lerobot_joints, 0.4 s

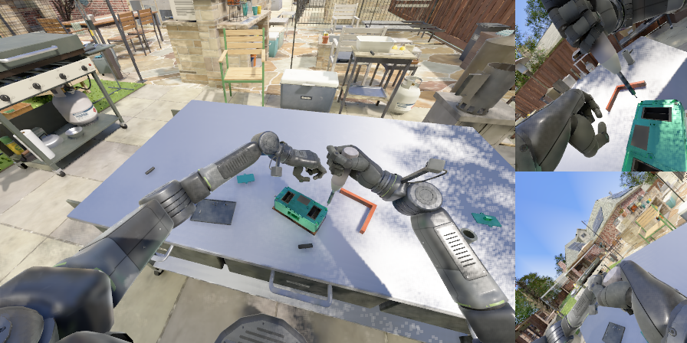R joints 33 33 -27 100 121 -40 17, 484 -52 282, -28 96 6, 95 27 16, 0, tips 37 64 103, 20 35 72, 5 33 72, -9 28 69, -21 27 68. L joints 62 15 -55 67 89 -54 -45, 576 -53 107, 7 -33 -94, -25 91 -34, 1, tips 18 -35 106, 19 -59 108, 7 -43 74, -10 -40 66, -22 -39 60. Torso joints 266. Base. Head 14 42. Camera 106 19 597, 68 17 -71, 23 -97 -2
{"right_j1.pos": 33.0, "right_j2.pos": 33.2, "right_j3.pos": -26.7, "right_j4.pos": 99.9, "right_j5.pos": 121.5, "right_j6.pos": -40.1, "right_j7.pos": 16.6, "right_grip.pos": 0, "right_thumb_x.pos": 36.8, "right_thumb_y.pos": 64.2, "right_thumb_z.pos": 102.8, "right_index_x.pos": 19.6, "right_index_y.pos": 34.8, "right_index_z.pos": 72.1, "right_middle_x.pos": 5.4, "right_middle_y.pos": 33.1, "right_middle_z.pos": 72.0, "right_ring_x.pos": -8.6, "right_ring_y.pos": 28.3, "right_ring_z.pos": 68.9, "right_little_x.pos": -21.1, "right_little_y.pos": 27.4, "right_little_z.pos": 68.2, "left_j1.pos": 61.9, "left_j2.pos": 15.0, "left_j3.pos": -55.4, "left_j4.pos": 67.3, "left_j5.pos": 89.4, "left_j6.pos": -53.7, "left_j7.pos": -44.9, "left_grip.pos": 1, "left_thumb_x.pos": 17.6, "left_thumb_y.pos": -35.4, "left_thumb_z.pos": 106.5, "left_index_x.pos": 18.6, "left_index_y.pos": -58.8, "left_index_z.pos": 107.6, "left_middle_x.pos": 6.6, "left_middle_y.pos": -43.2, "left_middle_z.pos": 74.1, "left_ring_x.pos": -10.2, "left_ring_y.pos": -40.0, "left_ring_z.pos": 65.9, "left_little_x.pos": -21.6, "left_little_y.pos": -38.9, "left_little_z.pos": 59.8, "t1.pos": 265.8, "forward.pos": 0.0, "left.pos": 0.0, "turn_left.pos": 0.0, "pan.pos": 13.5, "tilt.pos": 41.7}

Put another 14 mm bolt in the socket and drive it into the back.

{"right_j1.pos": 31.3, "right_j2.pos": 32.7, "right_j3.pos": -26.3, "right_j4.pos": 99.5, "right_j5.pos": 121.3, "right_j6.pos": -40.3, "right_j7.pos": 14.6, "right_grip.pos": 0, "right_thumb_x.pos": 34.2, "right_thumb_y.pos": 74.1, "right_thumb_z.pos": 96.6, "right_index_x.pos": 21.3, "right_index_y.pos": 43.7, "right_index_z.pos": 52.3, "right_middle_x.pos": 5.2, "right_middle_y.pos": 43.0, "right_middle_z.pos": 56.2, "right_ring_x.pos": -10.5, "right_ring_y.pos": 40.2, "right_ring_z.pos": 51.4, "right_little_x.pos": -22.9, "right_little_y.pos": 40.5, "right_little_z.pos": 45.4, "left_j1.pos": 61.8, "left_j2.pos": 15.0, "left_j3.pos": -55.4, "left_j4.pos": 67.4, "left_j5.pos": 89.4, "left_j6.pos": -53.6, "left_j7.pos": -44.9, "left_grip.pos": 1, "left_thumb_x.pos": 17.6, "left_thumb_y.pos": -35.4, "left_thumb_z.pos": 106.5, "left_index_x.pos": 18.6, "left_index_y.pos": -58.9, "left_index_z.pos": 107.6, "left_middle_x.pos": 6.5, "left_middle_y.pos": -43.3, "left_middle_z.pos": 73.3, "left_ring_x.pos": -10.2, "left_ring_y.pos": -40.0, "left_ring_z.pos": 66.0, "left_little_x.pos": -21.4, "left_little_y.pos": -38.9, "left_little_z.pos": 59.9, "t1.pos": 265.9, "forward.pos": 0.1, "left.pos": -0.1, "turn_left.pos": 0.0, "pan.pos": 13.5, "tilt.pos": 41.8}
